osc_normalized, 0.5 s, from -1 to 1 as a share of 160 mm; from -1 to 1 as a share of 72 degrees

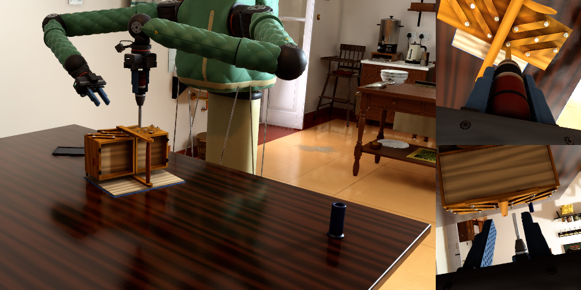R 673 -45 238, 8 83 -56, -99 10 0, 33. L 700 183 322, 0 0 -100, -100 0 0, 35. Camera 1955 1449 631, -78 -57 -27, -60 80 5

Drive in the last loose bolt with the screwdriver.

[0.000, 0.001, 0.000, 0.000, 0.000, 0.000, 0.39, 0.015, -0.036, -0.070, 0.000, 0.000, 0.000, 0.54]
